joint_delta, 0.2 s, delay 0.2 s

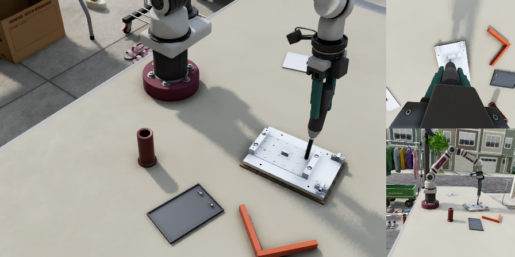R joints 3 31 86 -19 64 -10, 478 -34 189, 14 -3 -99, -17 -98 1, 33. Camera 716 -785 821, -45 57 -69, 77 63 1

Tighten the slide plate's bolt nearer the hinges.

R501504506508488501467
